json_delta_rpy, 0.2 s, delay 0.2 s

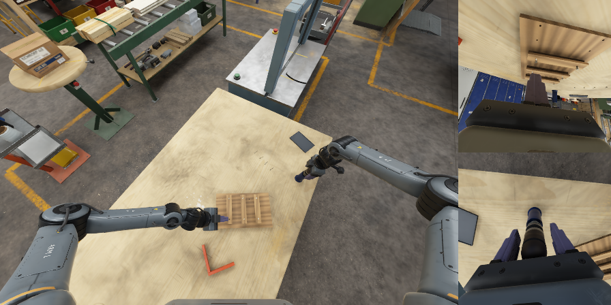R 493 -432 134, 0 -1 -100, -96 26 0, 62. L 256 21 98, 3 -66 -75, 100 3 1, 0. Base. Head 0 64. Camera 222 0 930, 44 0 -90, 0 -100 0

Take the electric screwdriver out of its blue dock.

{"right": {"grip": 0.23}}
